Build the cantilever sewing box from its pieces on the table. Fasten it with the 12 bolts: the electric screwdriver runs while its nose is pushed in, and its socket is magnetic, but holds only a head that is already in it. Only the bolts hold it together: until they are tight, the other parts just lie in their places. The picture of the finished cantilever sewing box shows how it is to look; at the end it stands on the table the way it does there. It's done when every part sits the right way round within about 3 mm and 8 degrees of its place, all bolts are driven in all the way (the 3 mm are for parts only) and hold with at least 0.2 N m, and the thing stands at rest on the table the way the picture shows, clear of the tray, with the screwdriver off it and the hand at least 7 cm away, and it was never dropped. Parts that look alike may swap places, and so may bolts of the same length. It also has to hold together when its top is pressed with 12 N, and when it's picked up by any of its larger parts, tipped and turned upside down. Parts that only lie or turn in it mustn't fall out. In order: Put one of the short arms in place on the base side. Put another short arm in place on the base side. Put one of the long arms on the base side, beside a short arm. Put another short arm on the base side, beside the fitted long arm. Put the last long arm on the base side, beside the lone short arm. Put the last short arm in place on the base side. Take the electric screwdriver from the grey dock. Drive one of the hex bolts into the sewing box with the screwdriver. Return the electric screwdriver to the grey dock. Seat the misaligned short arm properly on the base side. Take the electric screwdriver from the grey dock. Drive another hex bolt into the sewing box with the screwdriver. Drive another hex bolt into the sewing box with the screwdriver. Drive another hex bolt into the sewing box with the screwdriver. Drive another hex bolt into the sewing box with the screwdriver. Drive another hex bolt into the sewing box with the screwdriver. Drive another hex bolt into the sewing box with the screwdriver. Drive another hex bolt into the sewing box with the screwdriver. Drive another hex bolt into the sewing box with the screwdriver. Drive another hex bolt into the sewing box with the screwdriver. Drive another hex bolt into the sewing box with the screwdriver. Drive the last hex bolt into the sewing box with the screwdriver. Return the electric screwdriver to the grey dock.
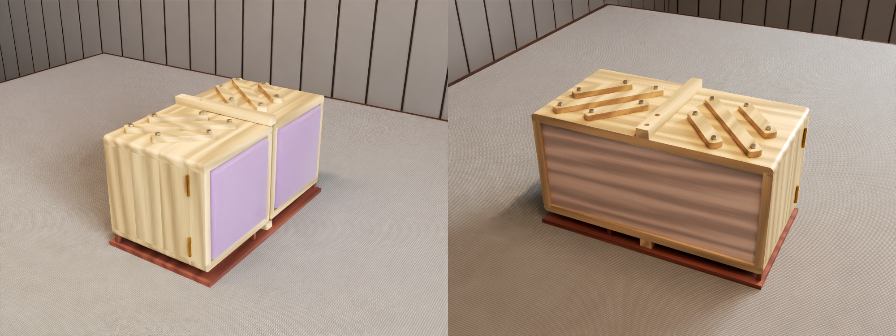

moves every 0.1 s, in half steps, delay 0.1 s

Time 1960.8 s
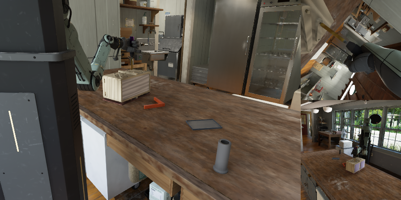C519 R489526598599506512488506599000t544576623i527550577m507549577r487545571e427558488

R500510500r500501498
R498510499
hold
R499510502
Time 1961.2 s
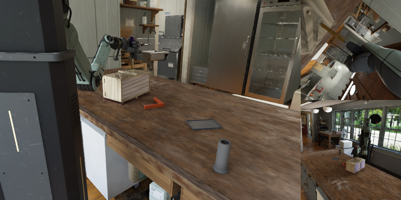C519 R489527598599507512487506599000t544576623i527550577m507548577r487545571e427559487

R499510502m500503497
R500510500
hold
R504512500
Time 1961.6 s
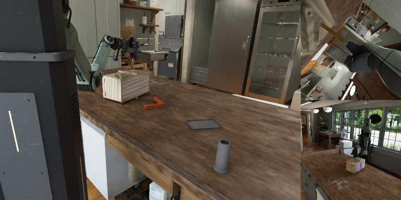C519 R489527598599507513487506599000t544576623i527550577m507549578r487545571e427559487

Rr500501497
R502512501
R502510501
hold
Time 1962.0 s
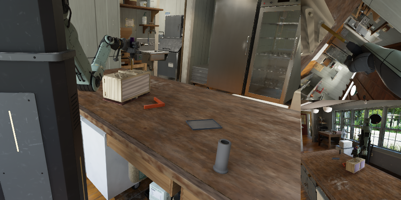C519 R489528598599508512487506599000t544576623i527550577m507548577r487545571e427559487

Ri500507494m499503497
hold
hold
Ri501507494
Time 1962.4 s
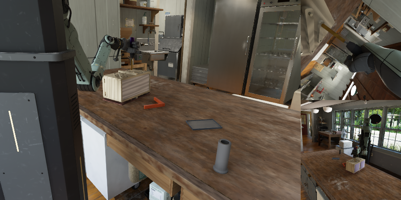C519 R489528598599508512487506599000t544576623i527550577m506548577r487545571e427559487

hold
hold
Rm501503497
hold
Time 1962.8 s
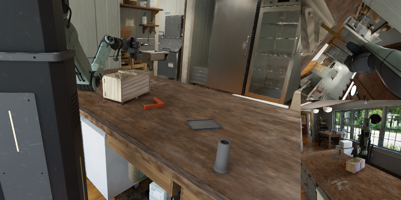C519 R489528598599508512487506599000t544576623i527550577m506548577r487545571e427559487

hold
hold
Rr500502498
hold
